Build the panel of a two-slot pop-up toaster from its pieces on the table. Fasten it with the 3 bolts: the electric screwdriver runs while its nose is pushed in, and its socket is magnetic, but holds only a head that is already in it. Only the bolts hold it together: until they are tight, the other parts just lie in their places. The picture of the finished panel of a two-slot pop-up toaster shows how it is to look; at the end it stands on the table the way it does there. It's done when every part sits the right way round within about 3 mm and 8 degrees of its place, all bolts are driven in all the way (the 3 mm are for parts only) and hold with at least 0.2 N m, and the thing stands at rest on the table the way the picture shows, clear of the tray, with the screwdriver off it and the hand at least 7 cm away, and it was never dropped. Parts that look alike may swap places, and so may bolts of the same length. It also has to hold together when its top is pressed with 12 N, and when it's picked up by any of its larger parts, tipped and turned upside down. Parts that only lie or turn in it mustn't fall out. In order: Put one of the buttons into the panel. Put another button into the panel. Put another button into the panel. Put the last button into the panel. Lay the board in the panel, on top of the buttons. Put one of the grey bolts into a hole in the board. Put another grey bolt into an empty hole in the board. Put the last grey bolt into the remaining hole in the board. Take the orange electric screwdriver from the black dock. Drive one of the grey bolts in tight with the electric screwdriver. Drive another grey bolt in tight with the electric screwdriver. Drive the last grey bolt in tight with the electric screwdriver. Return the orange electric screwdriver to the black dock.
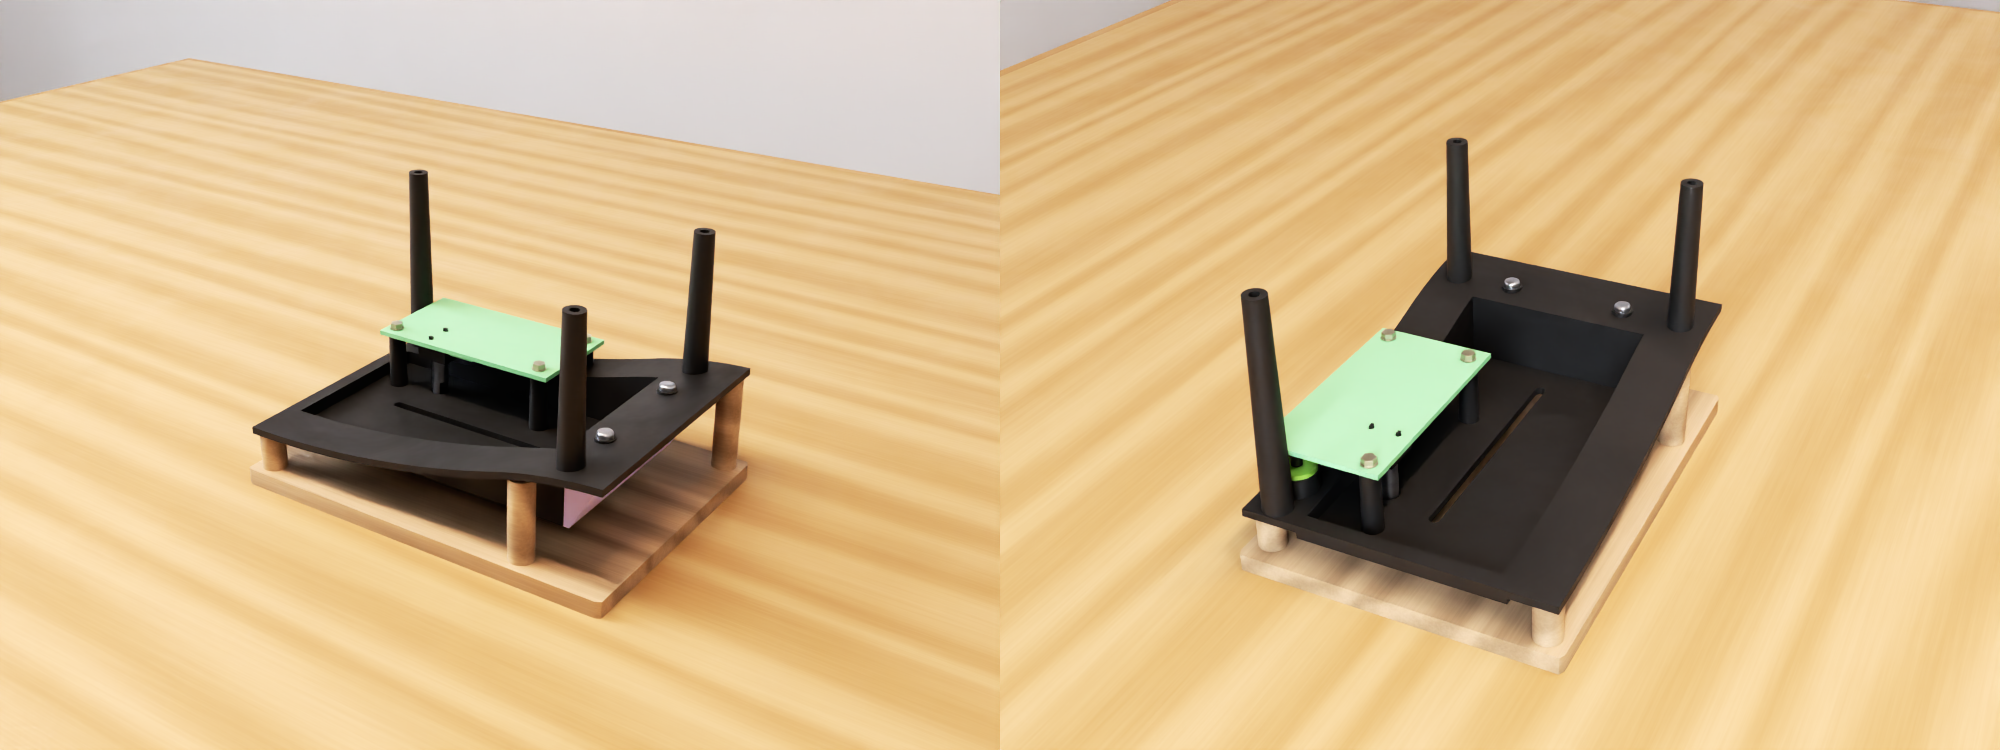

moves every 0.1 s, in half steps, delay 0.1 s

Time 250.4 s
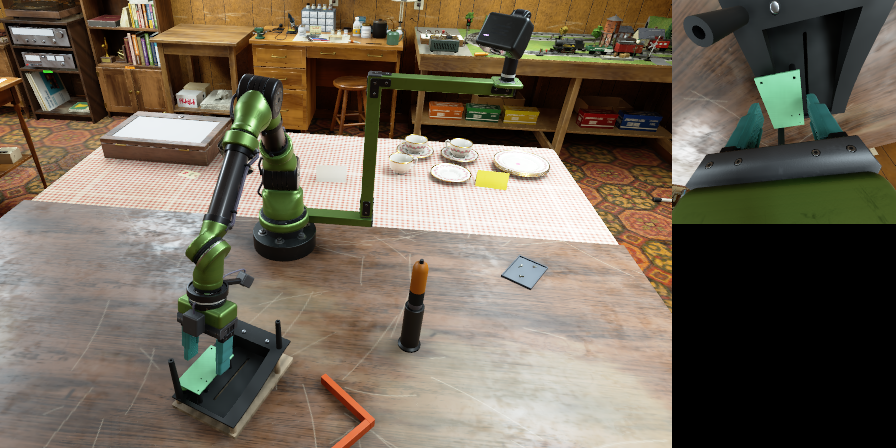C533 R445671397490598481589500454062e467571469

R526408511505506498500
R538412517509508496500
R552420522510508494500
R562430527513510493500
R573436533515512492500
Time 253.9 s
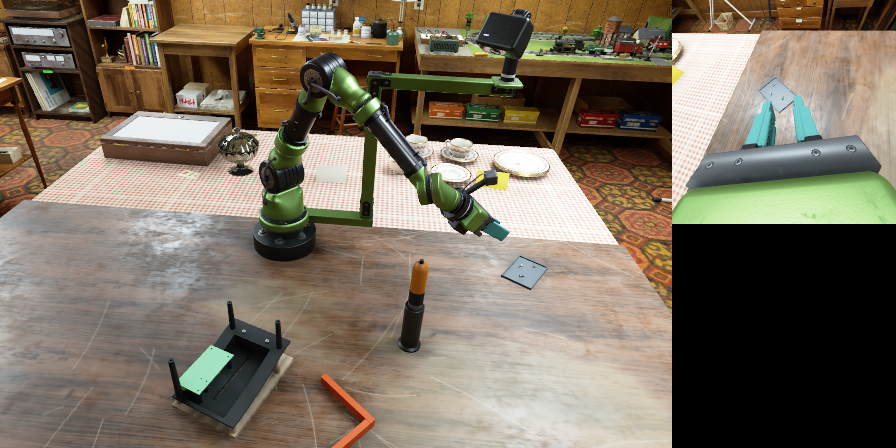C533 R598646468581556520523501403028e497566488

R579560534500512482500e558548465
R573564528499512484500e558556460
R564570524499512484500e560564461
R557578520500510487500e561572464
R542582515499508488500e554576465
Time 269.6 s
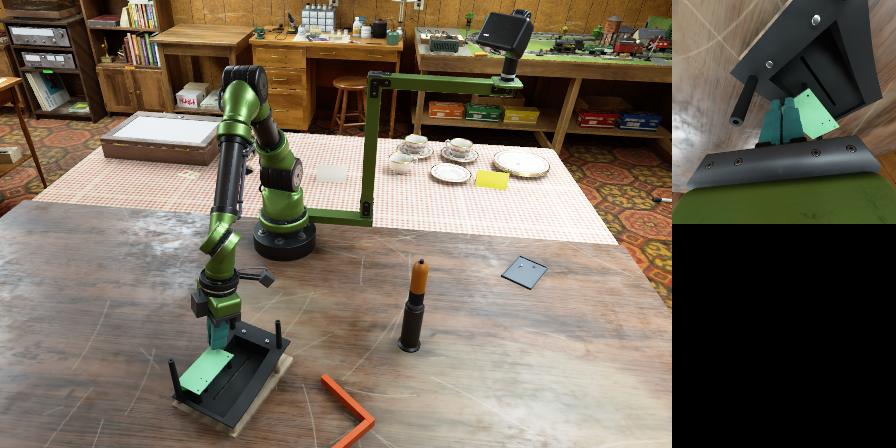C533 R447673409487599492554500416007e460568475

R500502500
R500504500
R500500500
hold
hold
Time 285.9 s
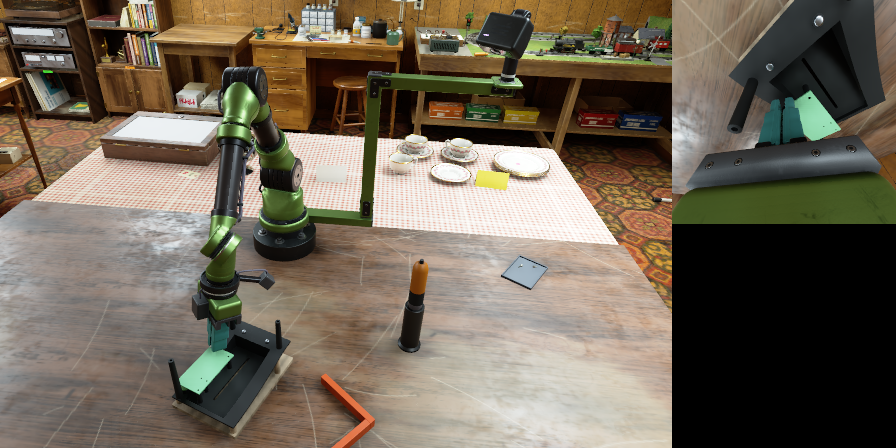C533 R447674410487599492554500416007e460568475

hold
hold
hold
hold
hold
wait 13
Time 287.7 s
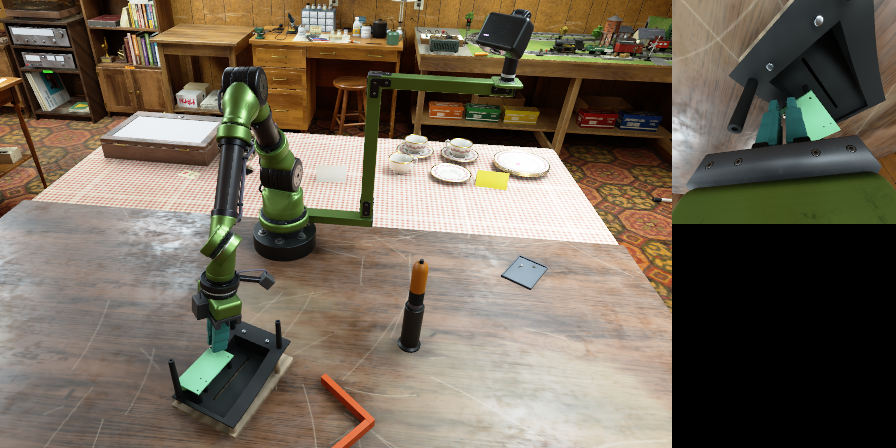C533 R447674410487599492554500416012e460568475

hold
hold
hold
hold
hold
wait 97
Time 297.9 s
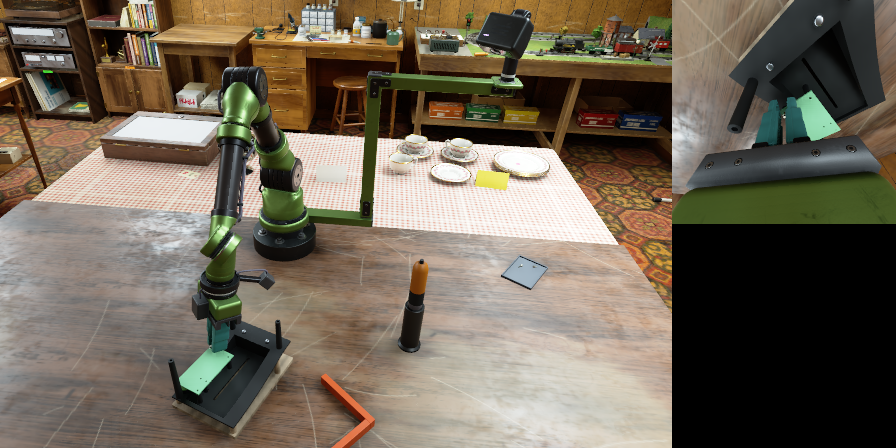C533 R447674410487599492554500416012e460568475

hold
hold
hold
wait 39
R500494500
R500484500500500500516
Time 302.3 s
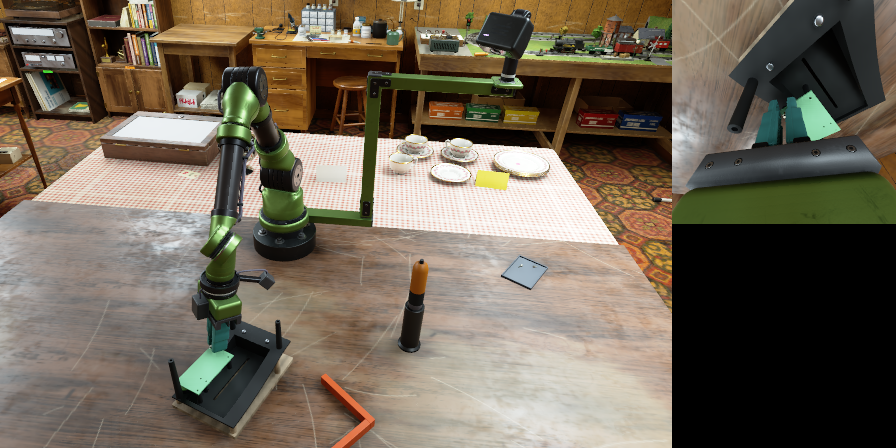C533 R447674410487599492554500416012e460568475

R510460494
R524438488
R548436477500502500500
R565444466500504500500
R579456459500504500500
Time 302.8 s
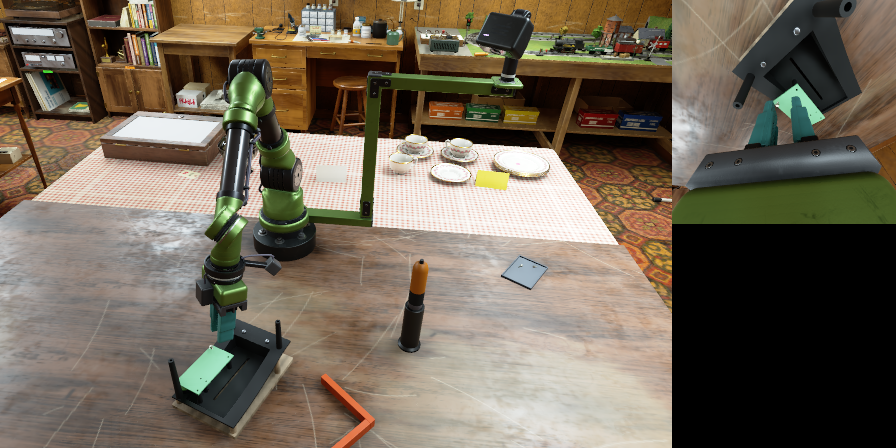C533 R452663407487599491554500416028e463565478

R586464458501504498500
R595472463501504498500
R599476468501504498500
R599480474502504496500
R596484479502504496500
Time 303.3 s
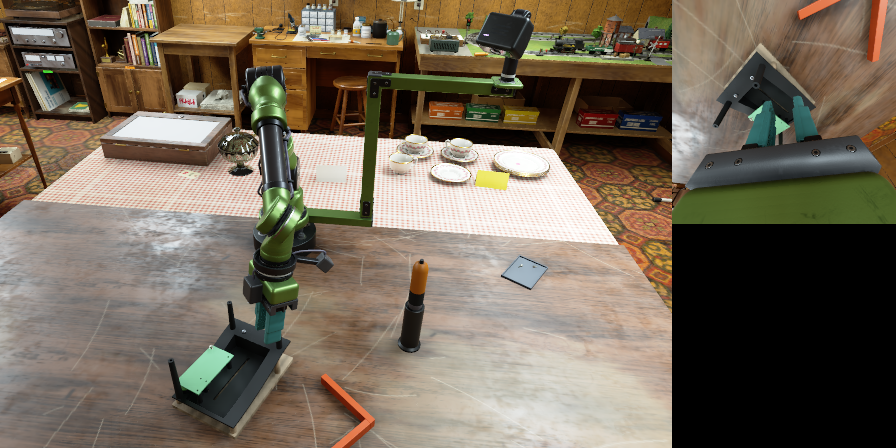C533 R476653397488599493550500414028e471568473

R598486484502504496500
R599486490502504496500
R598488496503504495500
R598494501504504493500
R601498504504502493500
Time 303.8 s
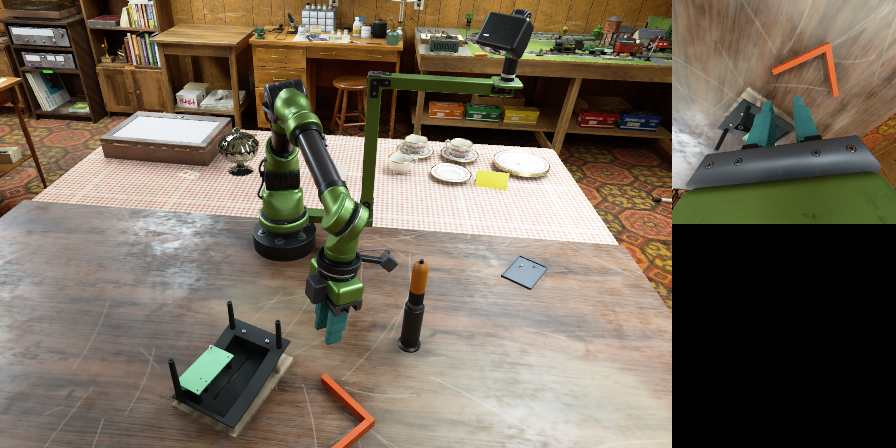C533 R502649394491599496547500412028e481573467

R602502507504502493500
R600504510504504493500e531524482
R597504513503504490500
R595502517504504488500
R596500519505504489500
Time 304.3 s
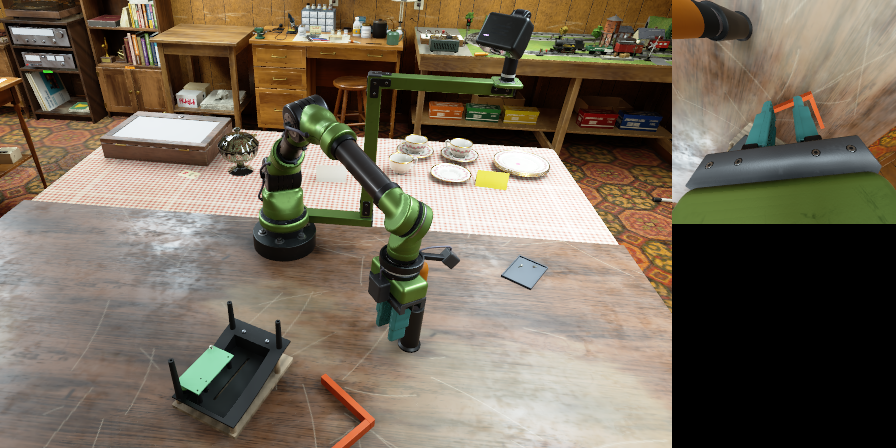C533 R529649397497600499544501410028e490579462

R596500524505504489500
R597502529504502488500
R596502535505502487500
R595502539505504485500
R591504542505504485500
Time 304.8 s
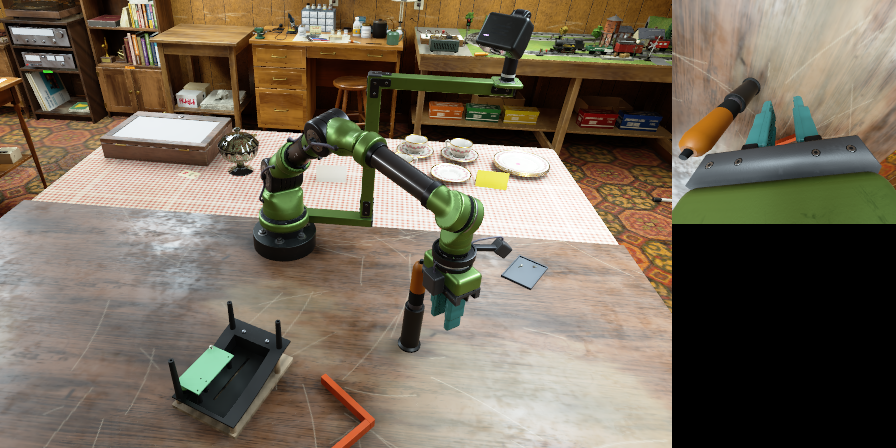C533 R555650404507600504541501409028e501586461

R592506544505504485500
R591506551506504483500
R587508553506502483500
R584510556506502483500
R580510559507504481500
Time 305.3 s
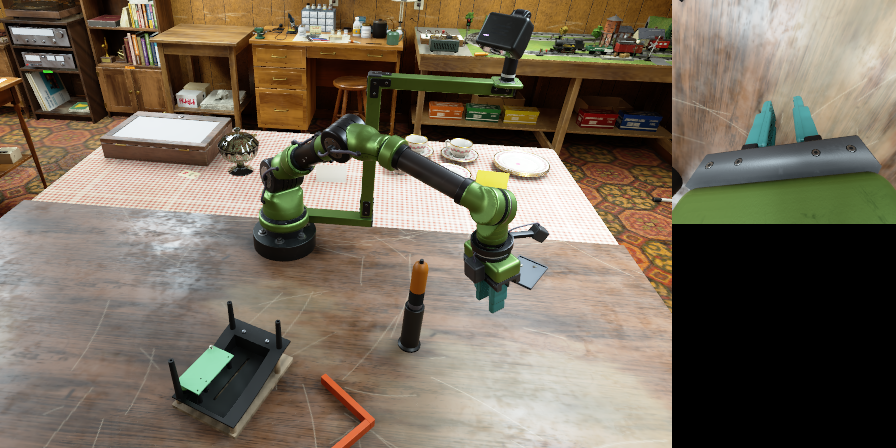C533 R579651417522597510538501408028e509589463

R578510562507504481500
R576510563507504481500
R573510568508502479500e506498505
R569510571507502477500
R569510576507504477500
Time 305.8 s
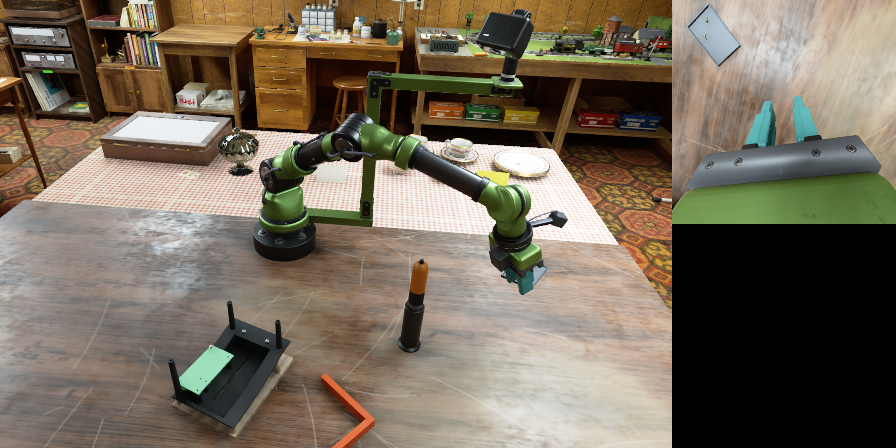C533 R600654435538591515536501407028e513589466

R570512578507504477500
R567516581507502477500
R563520579507502477500
R561524583507504477500
R556528584508504475500
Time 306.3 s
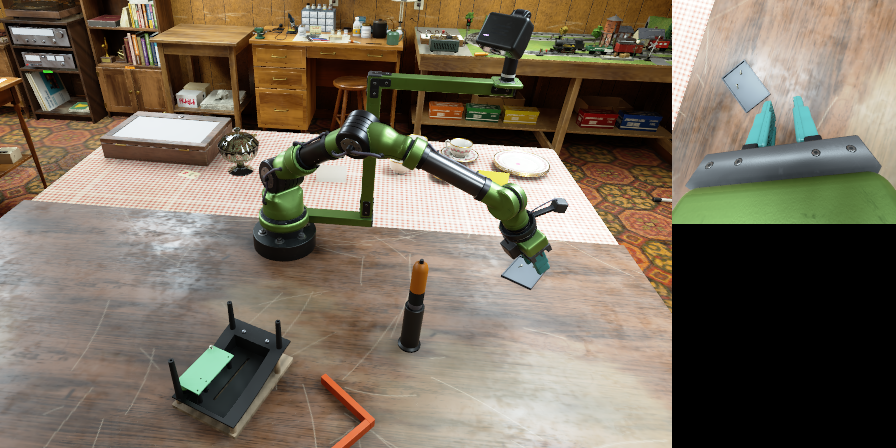C533 R617658456556580520533500406028e515589469

R550532583508502475500
R544536581508502475500
R541540579509502473500
R537546577508502475500
R533556564506502479500
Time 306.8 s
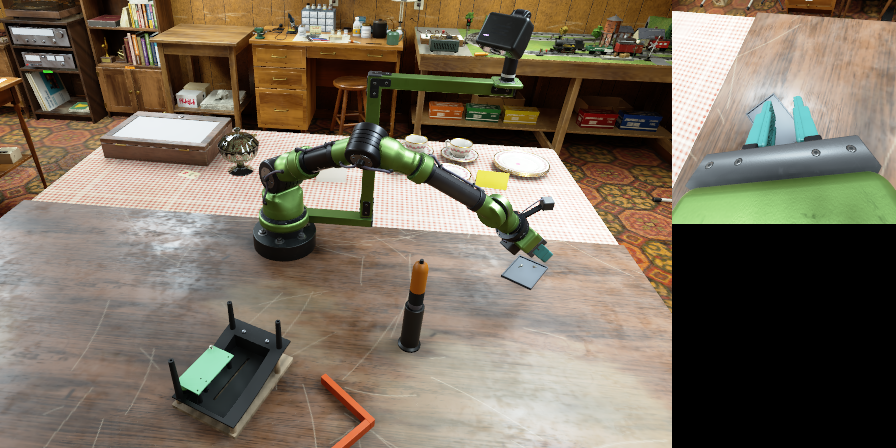C533 R630667479573563525531501405028e519596466

R527560549504502484500
R514548525
R504530509
R500512500501500498500
hold
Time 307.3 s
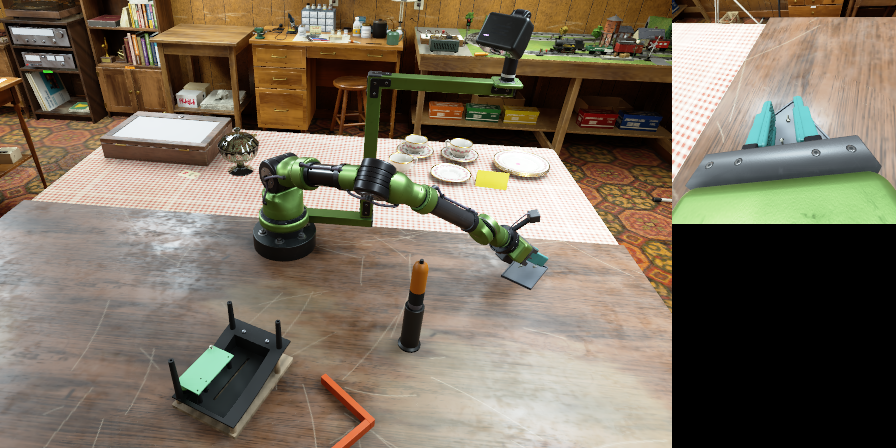C533 R636680490580554525530501405028e524611462

hold
hold
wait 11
R500502500500500500497
R500502500500500500496
R499504497498500499508
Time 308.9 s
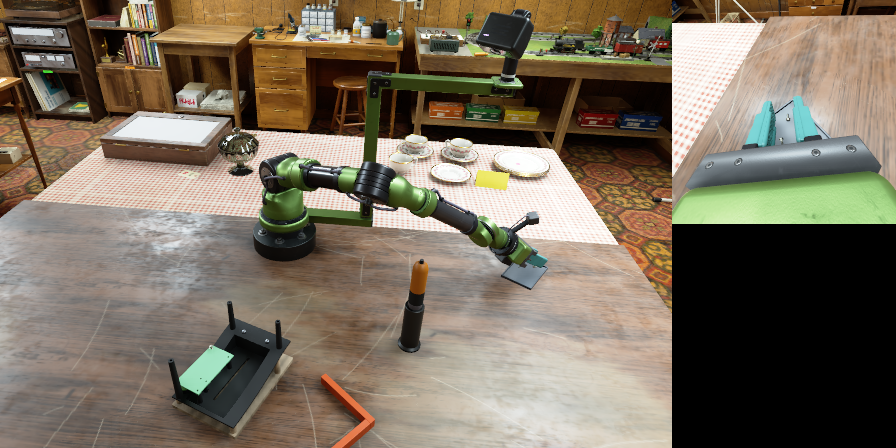C533 R636681490581553526530501405028e523612461

R500506496
R501508498500500500497
R500508500
R498508499
R498508499
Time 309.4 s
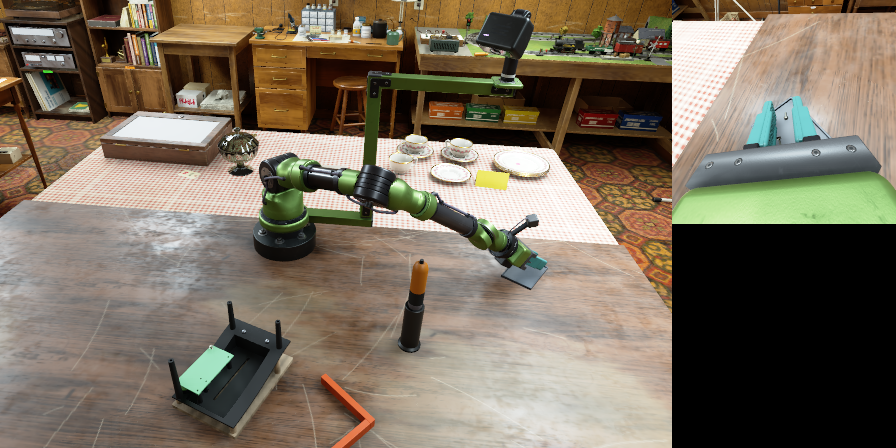C533 R636682489581553525530500405026e523613461

R500508500500500500508
R500508500500500500497
hold
R500502500
R500500500500500500496
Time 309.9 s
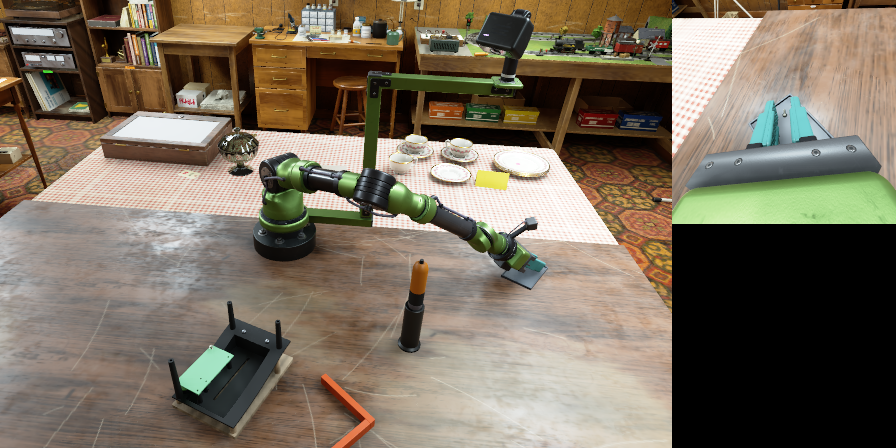C533 R636684489581553525530500405024e523615460

hold
R500500500500500500497
hold
R500500500500500500497
hold
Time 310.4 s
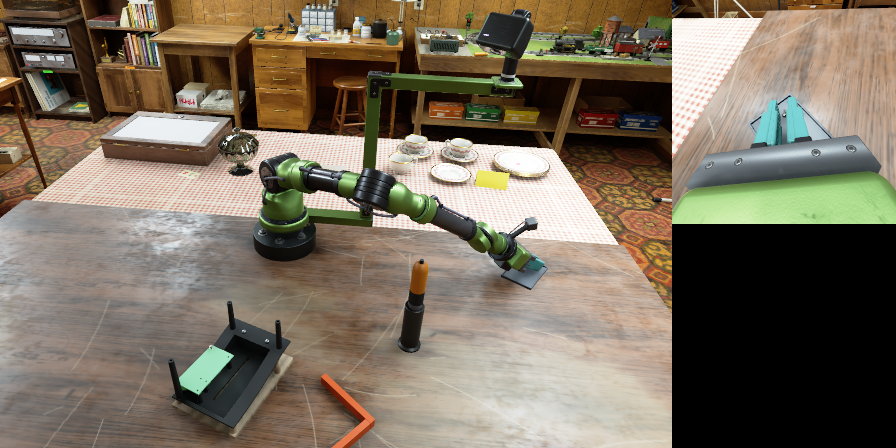C533 R636684489581553525530500405011e523615460

R500500500500500500497
hold
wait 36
R500494500
R499484497
R487466491498500504500
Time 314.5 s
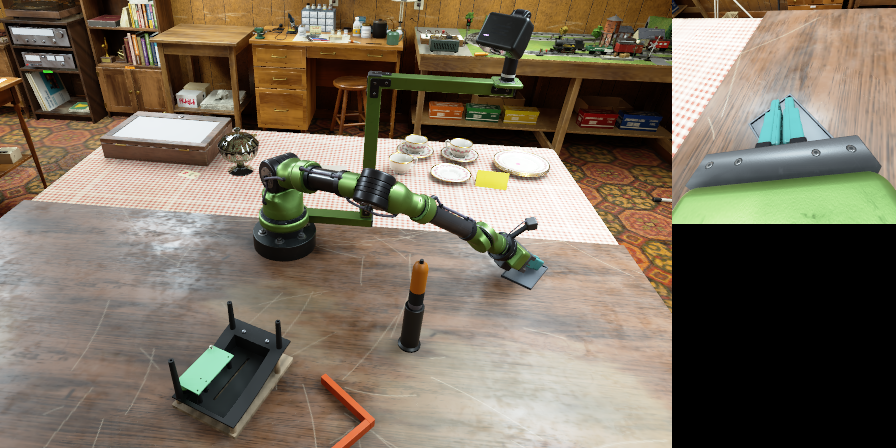C533 R636684489581553525530500405007e523615460

R469450482499500506500
R446446473497502510500
R431452467496502516500
R422460465495500518500
R415466464495500518500e441428510
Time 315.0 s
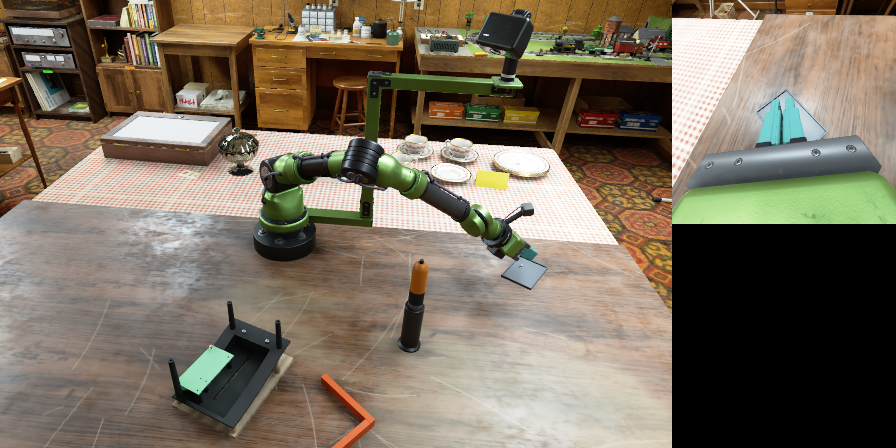C533 R625672483577559523529500404007e515597462

R412468462495500518500
R413468460495500518500
R413470460495500518500
R413474460495500520500
R413474458495502520500
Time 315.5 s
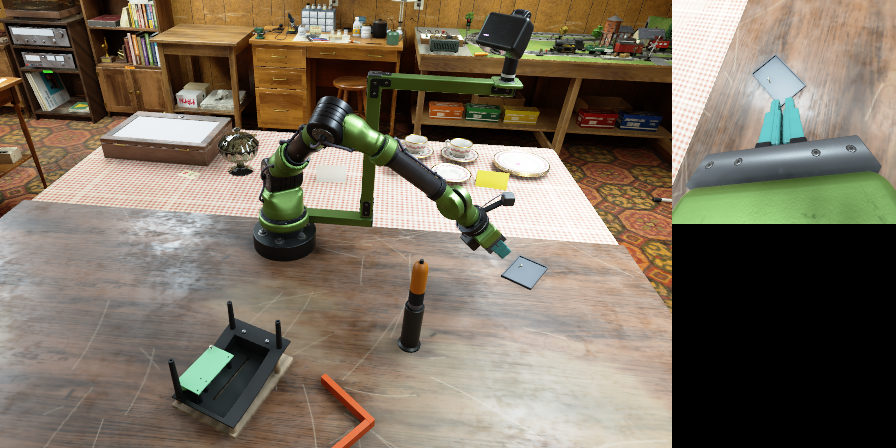C533 R602663473567572520528500404007e499580466

R413472458495502520500
R411472459495500518500
R411472459495500518500
R412472457496500521500e456472534
R413472458496500521500
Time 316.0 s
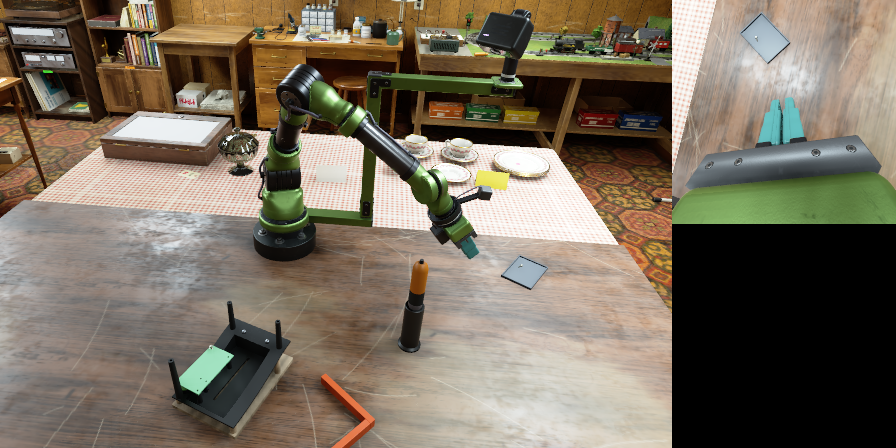C533 R579655462554583515527500404007e485568476

R411474459495500520500
R409476463495500520500
R409478463495500520500
R410482461496500521500
R409486458497500519500
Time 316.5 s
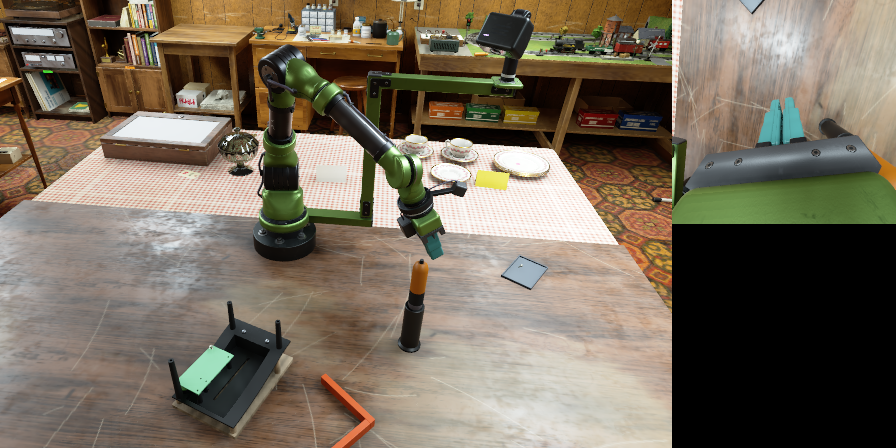C533 R555649451539591511526500403007e476562486

R405484456495500518500
R405482456495502520500
R409482458496502521500
R409486458496500521500
R409490458495500520500
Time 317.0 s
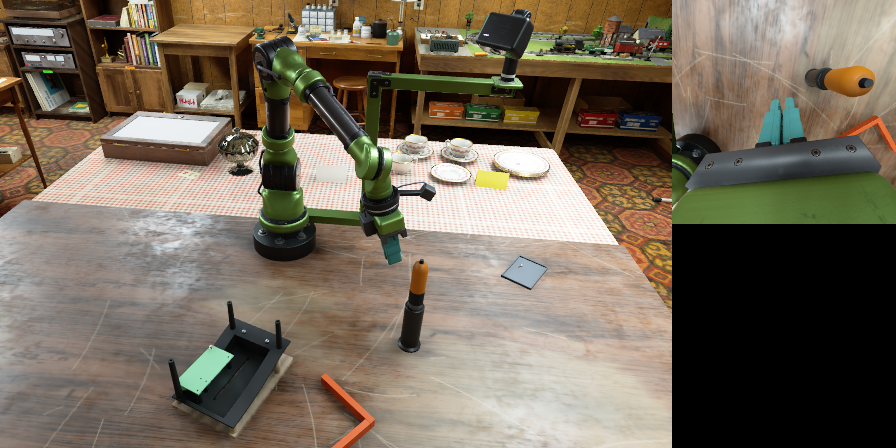C533 R531644440523597507524501403007e473559493

R409494458495500520500
R409496458496500521500
R412498457496502521500
R416500457495502520500
R415502459495502518500
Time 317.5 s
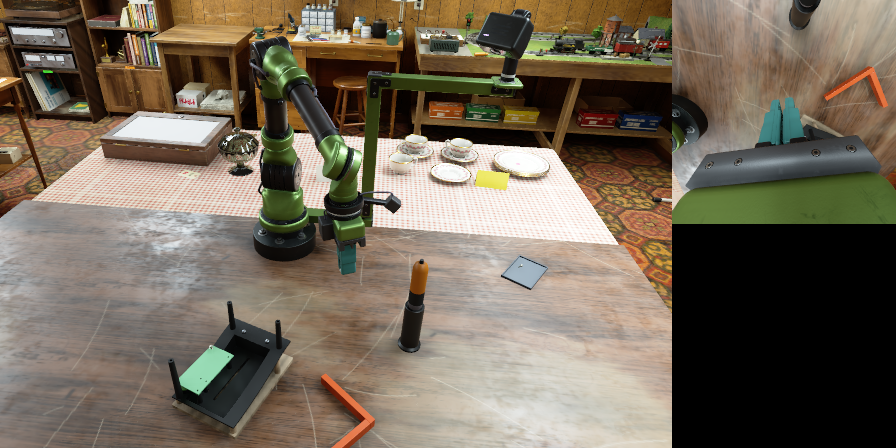C533 R507642428506600502524501403007e471559493

R413506460497500519500e483506480
R411508459496500521500
R410512461495502520500
R413518460495502520500
R415526459495500518500
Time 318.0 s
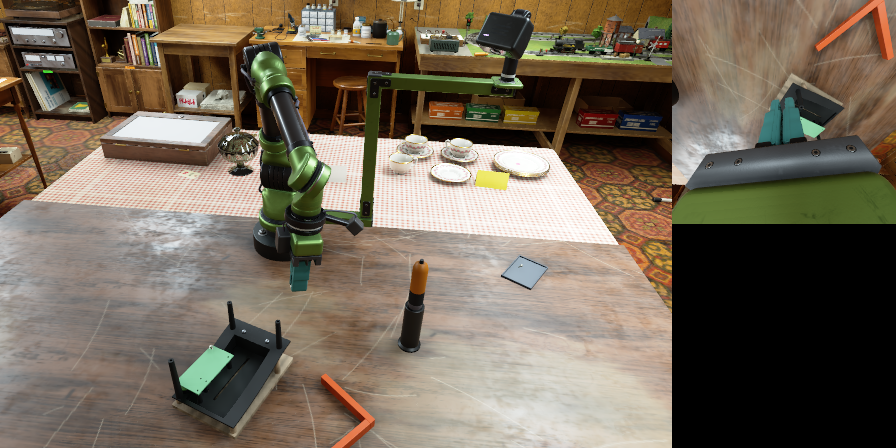C533 R483644417488599498523501403007e467561488

R419536461495500518500
R423546466495502518500
R432562470497502514500
R443574476496500512500e478528455
R460580482498500508500
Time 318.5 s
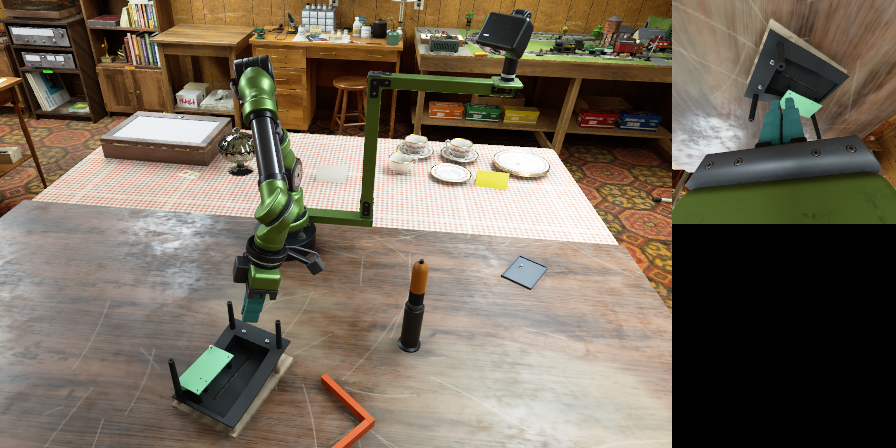C533 R462655407473596495521501402007e464566478

R477578488497500505500
R491558495
R496532500
R497512501500500500500
hold
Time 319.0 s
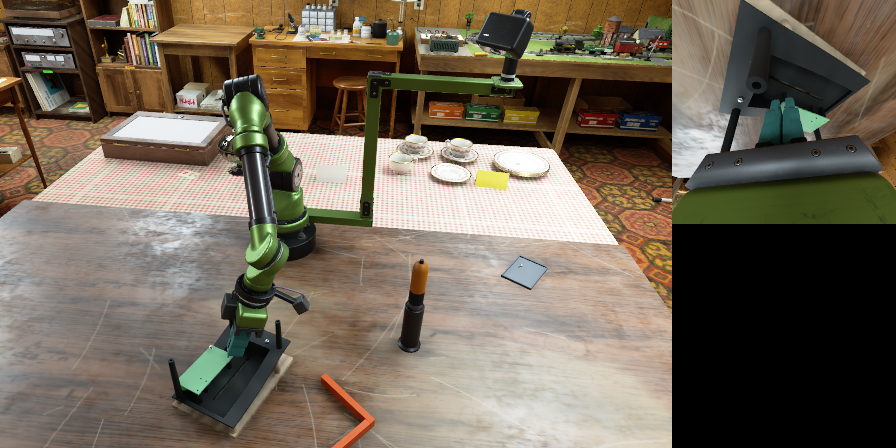C533 R456672404469595494521500402007e461572469

hold
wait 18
R501502498
R499502497
R499504497
R501504498
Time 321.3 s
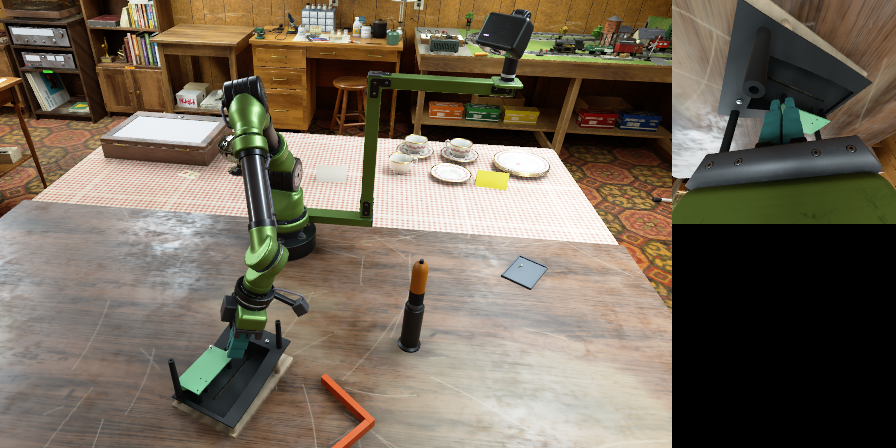C533 R456673404469595494522501402007e461572469

R501504498
hold
R498502499
hold
R500500500
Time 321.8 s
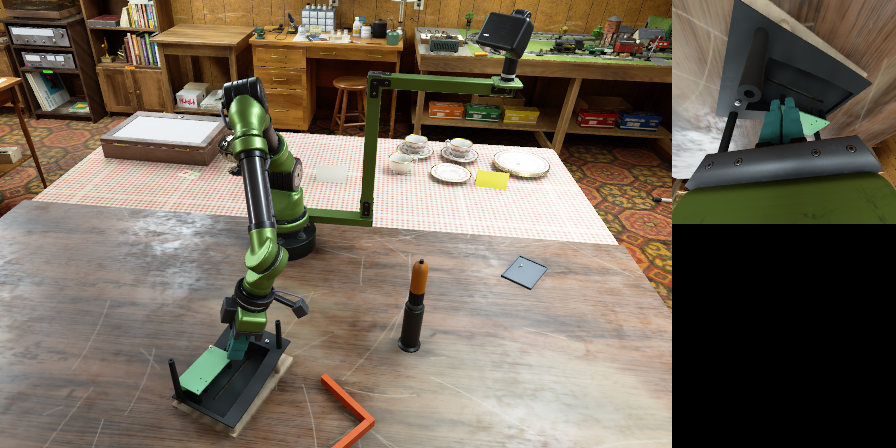C533 R456673403469595494521501402007e461572468

hold
R500500500
hold
hold
hold
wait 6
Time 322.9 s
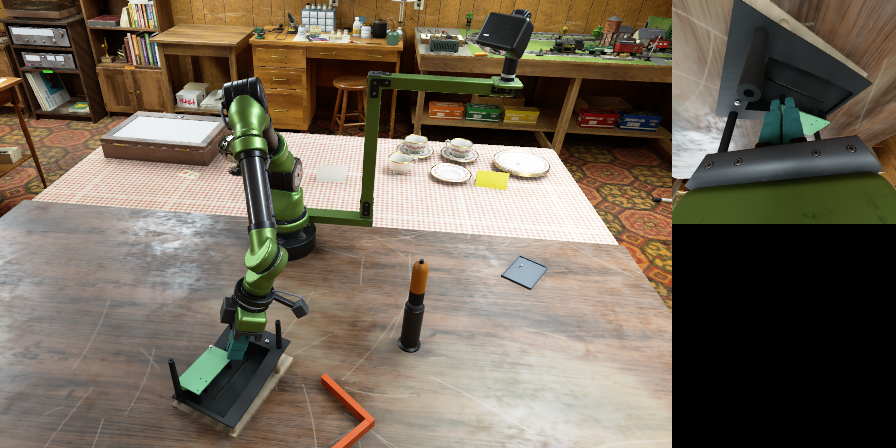C533 R456673403469595494521501402007e461572468

hold
hold
hold
hold
hold
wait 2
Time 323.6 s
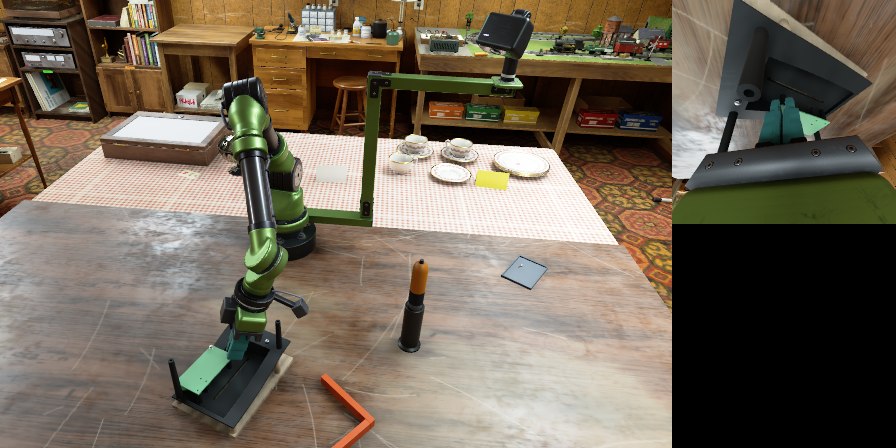C533 R456673403469595494522501402007e461572468

hold
hold
hold
hold
R497498501
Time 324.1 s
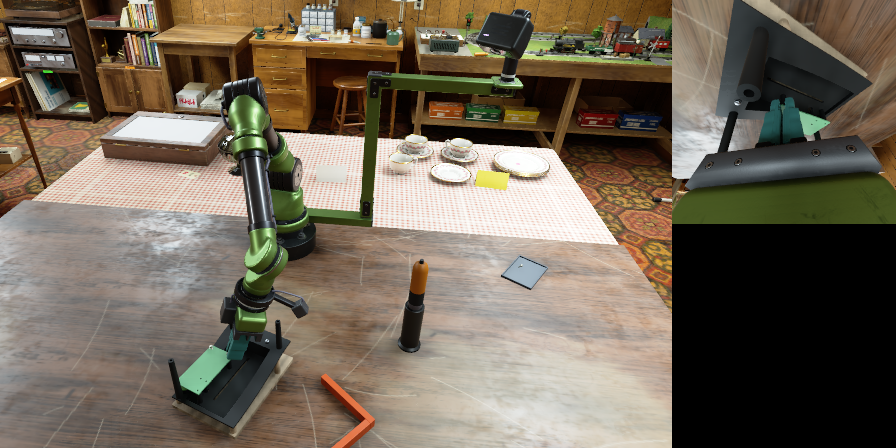C533 R456673403469595494522501402007e461572468

R497500501
hold
R498502499
R498502499
hold
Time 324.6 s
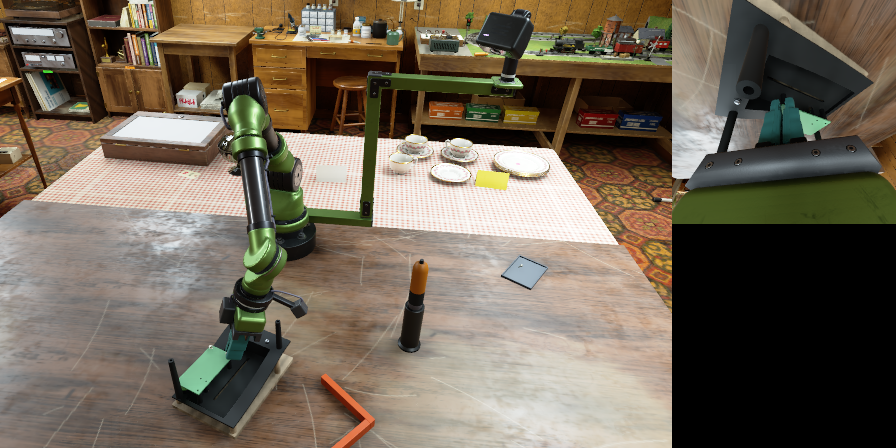C533 R455673403469595494522501402007e460572468

R500500500
hold
hold
hold
hold
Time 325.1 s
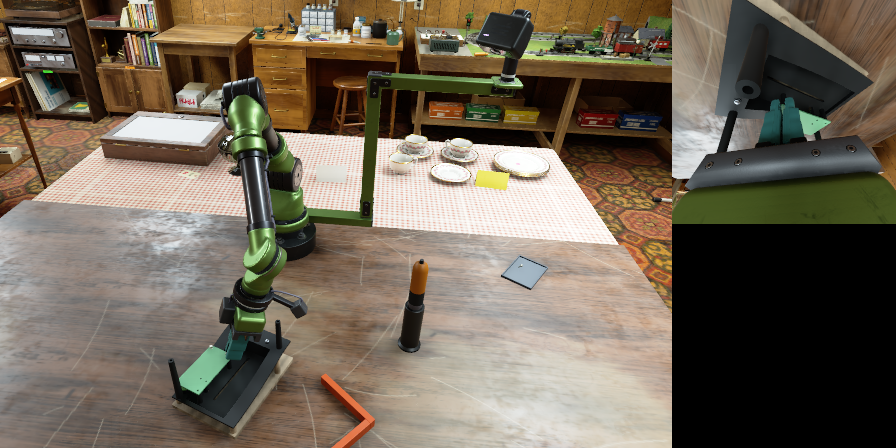C533 R455673403469595494521501402007e460572468

hold
hold
hold
hold
hold
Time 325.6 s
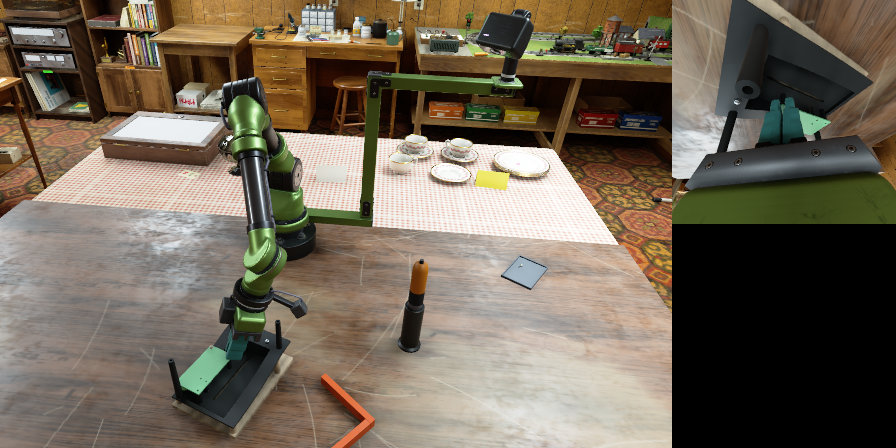C533 R455673403469595494521501402007e460572468

hold
hold
hold
hold
hold
